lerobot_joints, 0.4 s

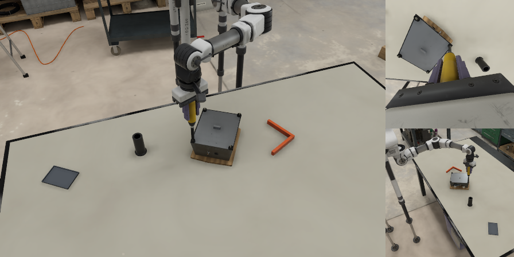R joints -3 101 91 68 80 94 95, 777 -327 230, 0 1 -100, 34 -94 0, 30. Torso joints 640. Base. Camera 1526 -526 954, -67 18 -72, 30 95 -4
{"j1.pos": -3.1, "j2.pos": 100.5, "j3.pos": 90.5, "j4.pos": 68.2, "j5.pos": 80.4, "j6.pos": 93.9, "j7.pos": 94.5, "grip.pos": 27, "t1.pos": 639.6, "forward.pos": 0.0, "left.pos": 0.0, "turn_left.pos": 0.0}

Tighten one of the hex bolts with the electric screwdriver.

{"j1.pos": -3.1, "j2.pos": 100.6, "j3.pos": 90.5, "j4.pos": 68.3, "j5.pos": 80.4, "j6.pos": 93.9, "j7.pos": 94.5, "grip.pos": 18, "t1.pos": 639.4, "forward.pos": 0.0, "left.pos": -0.1, "turn_left.pos": 0.0}
